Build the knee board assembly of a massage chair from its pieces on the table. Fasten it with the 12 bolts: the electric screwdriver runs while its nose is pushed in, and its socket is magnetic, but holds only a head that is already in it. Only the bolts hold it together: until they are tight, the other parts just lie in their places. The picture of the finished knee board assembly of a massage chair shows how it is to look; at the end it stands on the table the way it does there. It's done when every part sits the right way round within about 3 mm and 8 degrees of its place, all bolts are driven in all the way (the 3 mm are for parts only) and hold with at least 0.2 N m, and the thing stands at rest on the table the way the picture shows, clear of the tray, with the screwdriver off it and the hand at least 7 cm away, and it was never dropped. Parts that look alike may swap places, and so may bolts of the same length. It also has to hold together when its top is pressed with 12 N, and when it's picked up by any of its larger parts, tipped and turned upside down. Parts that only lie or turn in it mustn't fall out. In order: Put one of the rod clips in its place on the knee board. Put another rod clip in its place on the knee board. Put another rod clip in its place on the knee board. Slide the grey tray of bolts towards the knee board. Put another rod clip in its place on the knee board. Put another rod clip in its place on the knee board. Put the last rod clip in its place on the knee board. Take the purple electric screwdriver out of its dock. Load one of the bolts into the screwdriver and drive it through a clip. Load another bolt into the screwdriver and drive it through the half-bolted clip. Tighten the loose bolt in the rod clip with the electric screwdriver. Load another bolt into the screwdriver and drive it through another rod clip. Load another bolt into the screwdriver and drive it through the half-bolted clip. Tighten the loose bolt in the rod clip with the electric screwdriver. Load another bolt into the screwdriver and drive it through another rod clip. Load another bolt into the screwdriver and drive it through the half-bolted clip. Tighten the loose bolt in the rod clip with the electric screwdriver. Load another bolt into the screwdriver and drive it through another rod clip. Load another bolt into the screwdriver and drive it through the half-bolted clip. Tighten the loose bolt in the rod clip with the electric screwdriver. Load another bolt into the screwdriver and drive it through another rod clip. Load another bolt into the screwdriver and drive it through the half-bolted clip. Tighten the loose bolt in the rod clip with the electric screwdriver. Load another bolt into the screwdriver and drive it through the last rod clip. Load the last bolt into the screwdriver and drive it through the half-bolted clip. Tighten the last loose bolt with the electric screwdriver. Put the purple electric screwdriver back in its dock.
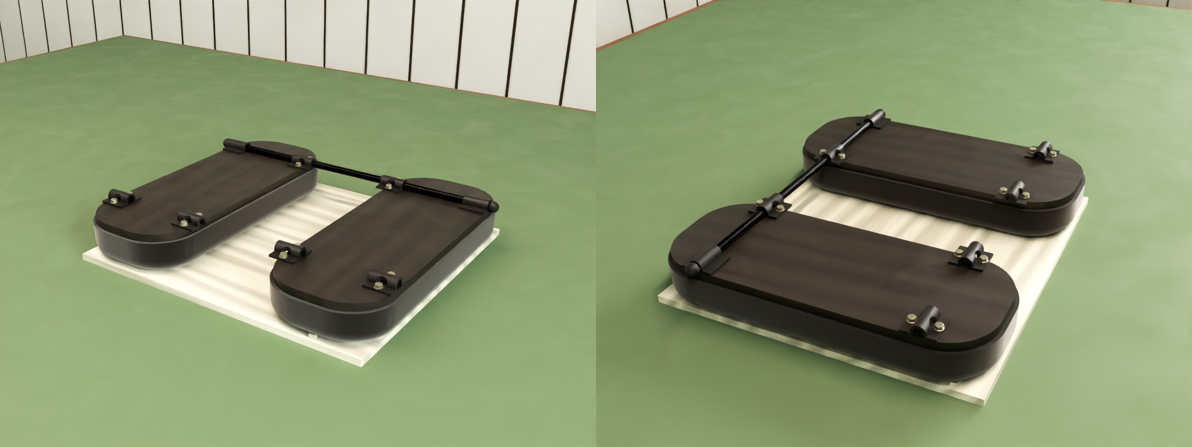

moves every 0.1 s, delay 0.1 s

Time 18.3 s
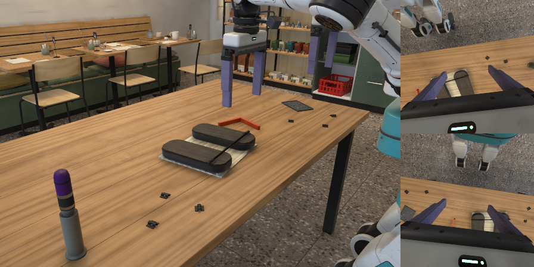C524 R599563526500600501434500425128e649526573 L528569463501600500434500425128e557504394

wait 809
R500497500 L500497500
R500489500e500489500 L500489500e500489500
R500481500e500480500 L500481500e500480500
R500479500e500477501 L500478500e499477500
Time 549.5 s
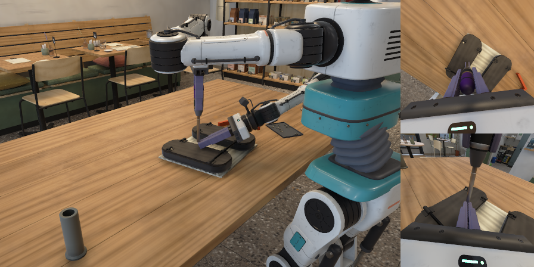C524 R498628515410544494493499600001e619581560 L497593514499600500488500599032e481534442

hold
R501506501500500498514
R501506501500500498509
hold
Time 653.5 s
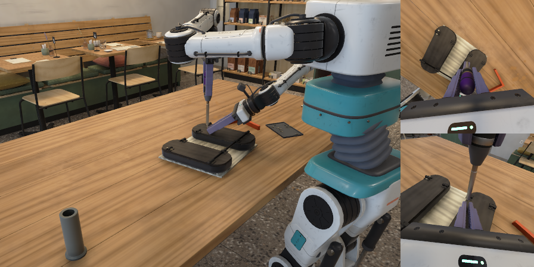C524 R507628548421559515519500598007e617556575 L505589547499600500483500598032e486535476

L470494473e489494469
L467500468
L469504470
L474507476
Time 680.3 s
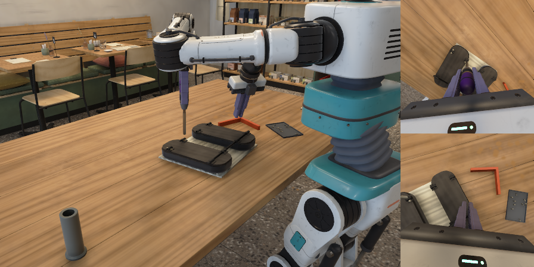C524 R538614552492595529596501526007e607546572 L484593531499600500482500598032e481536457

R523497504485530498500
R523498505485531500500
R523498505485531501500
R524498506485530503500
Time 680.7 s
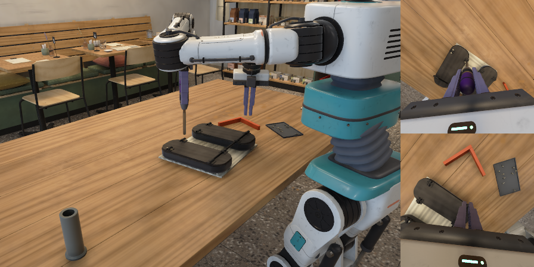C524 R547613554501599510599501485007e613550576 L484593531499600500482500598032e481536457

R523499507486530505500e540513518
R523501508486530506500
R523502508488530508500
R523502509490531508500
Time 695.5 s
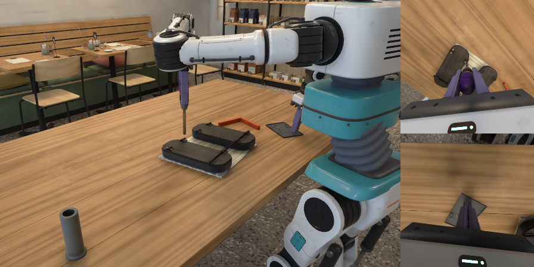C524 R596634570484597517428500431002e680573576 L484593531499600500482500598032e481536457

R485470498500473500500
R482478497500468500500e489484514
R479483497500467500500
R477485497500467500500
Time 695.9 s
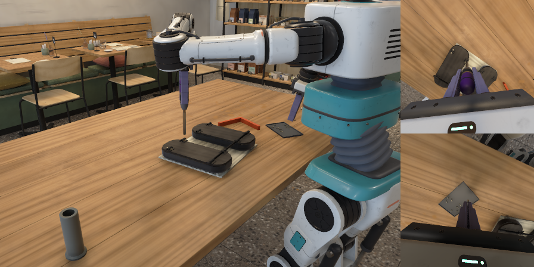C524 R589622569479597510462501407002e675567582 L484593531499600500482500598032e481536457

R476488497500467500500 L500499500
R476490497500467500500
R475491497500467500500
R473491496500467501500
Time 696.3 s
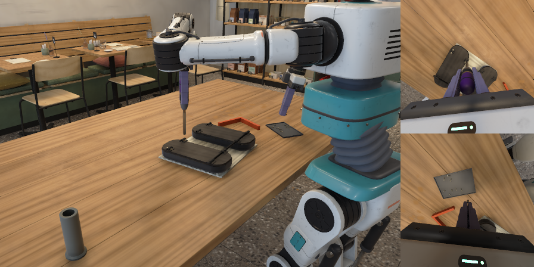C524 R579617567477597498511500401002e665563586 L484593531499600500482500598032e481536457

R472492496500467501500
R473494496501467500500
R473494495502467498500
R472494494504468496500
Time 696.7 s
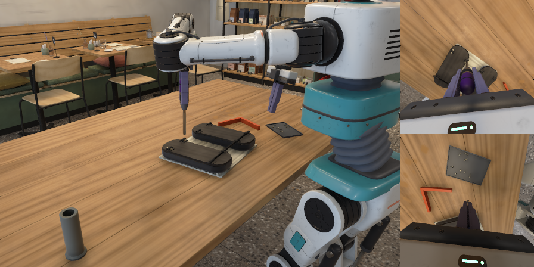C524 R567614565482597487558500418002e650560587 L484593531499600500482500598032e481536457

R473496495508469493500
R474497496512471492500
R474497496515471493500
R474497495516471494500
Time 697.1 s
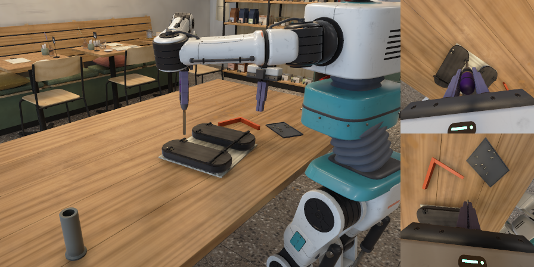C524 R555612563497600495588500453002e627553583 L484593531499600500482500598032e481536457

R474498495517472495500
R474498494517472497500
R475498494517472499500
R474499494517472501500e479486487
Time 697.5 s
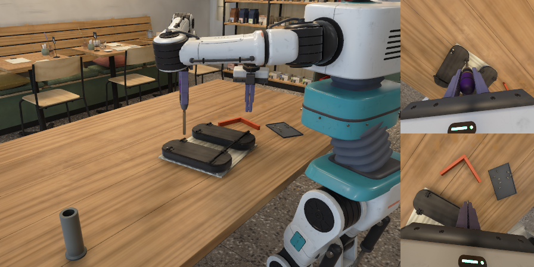C524 R544612560501598520600500495002e611547575 L484593531499600500482500598032e481536457

R474500493516471503500
R474501492516471504500
R475502492516472506500
R475501492515472508500
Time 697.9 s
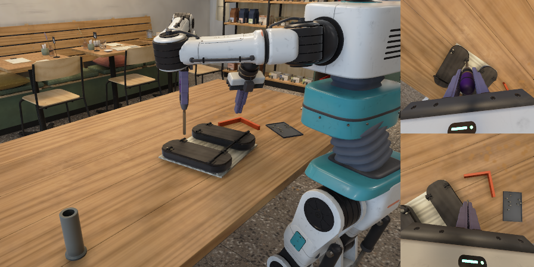C524 R533612558483590541593500537002e606543571 L484593531499600500482500598032e481536457

R475502491514471509500
R475504491513471510500
R476505491511472512500
R477505491510472513500
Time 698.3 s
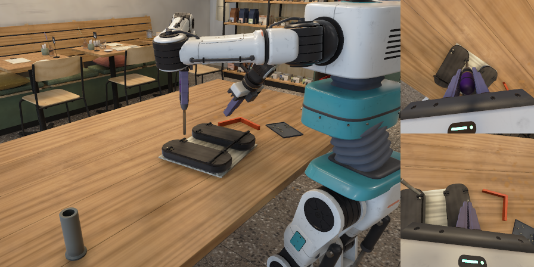C524 R522613554452575545568500573002e608543573 L484593531499600500482500598032e481536457

R478507491509472515500
R478509491508473516500
R479514491506476516500
R481519492504480515500
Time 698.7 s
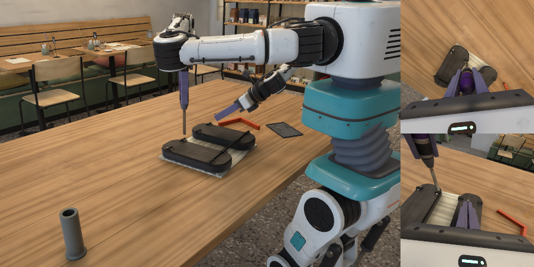C524 R512617550422556528534499594002e615548577 L484593531499600500482500598032e481536457

R489524496502488510500
R496525500501496505500
R499520501
R500513500
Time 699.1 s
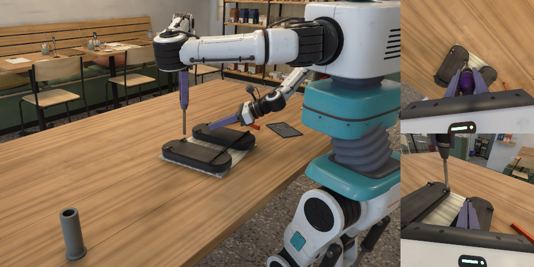C524 R508627548412545517519499598002e619559575 L484593531499600500482500598032e481536457

R500506501
hold
hold
hold
hold
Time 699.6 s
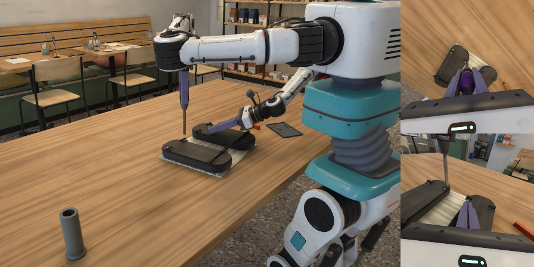C524 R508628548412544517519499598002e619560575 L484593531499600500482500598032e481536457

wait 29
L502495502
L505490504
L512486510500502500500
L521485516500503500500
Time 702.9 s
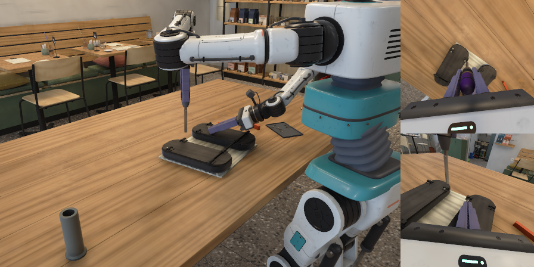C524 R508628548412544517519499598002e619560575 L487589533499600500484500599032e481535460

L529487520500504500500e504493524
L534491522500504500500
L533495521500504500500
L529499520500503499500
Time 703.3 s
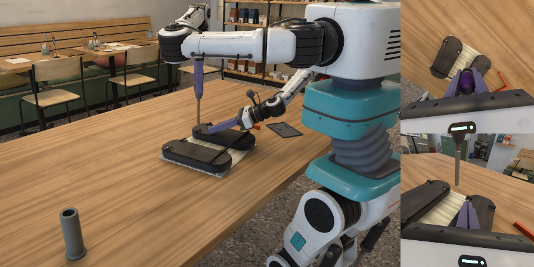C524 R508628548412544517519499598002e619560575 L500585542498600500489500599032e484533471

L524502517500503499500
L519504513
L512506509
L505508505
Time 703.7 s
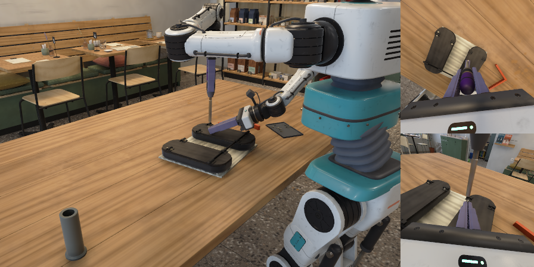C524 R508628548412544517519499598002e619560575 L509587548499600499492500600032e487534478

L501506502
hold
L500500500
L500500500500501500500
hold
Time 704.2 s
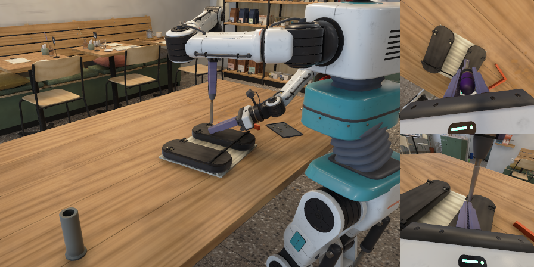C524 R508628548412544517519499598002e619560575 L509589548499600500492500600032e487535479

L499499500500500500500
hold
hold
hold
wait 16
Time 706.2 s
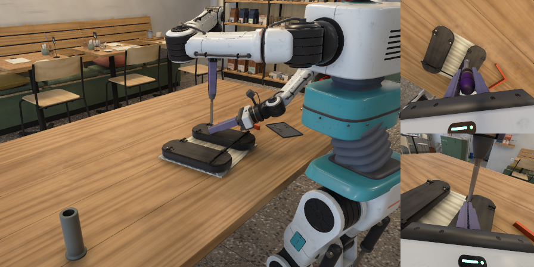C524 R508628548412544517519499598002e619560575 L509589548499600500493500600032e487535478

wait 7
L499500500500501500500
L496501500500504500500
L493503500500506500500
L493504500500505500500
